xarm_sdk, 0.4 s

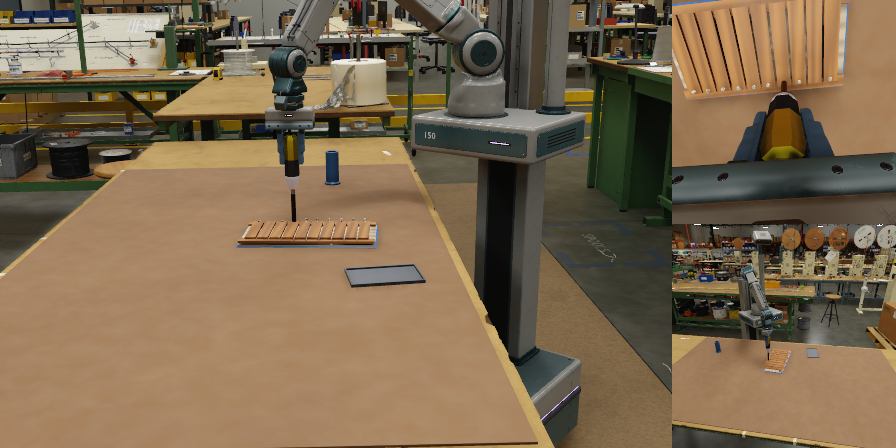R 519 -225 175, 0 0 -100, 58 -81 0, 33. Base. Camera 1824 1027 547, -73 -62 -28, -65 76 -2
arm.set_servo_cartesian([519.0, -225.3, 175.4, -179.9, 0.0, 35.6])
arm.set_gripper_position(258)
base.move(0.0, 0.0, 0.0)

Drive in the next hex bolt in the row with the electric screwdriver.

arm.set_servo_cartesian([508.1, -211.8, 191.5, -180.1, -0.1, 35.6])
arm.set_gripper_position(180)
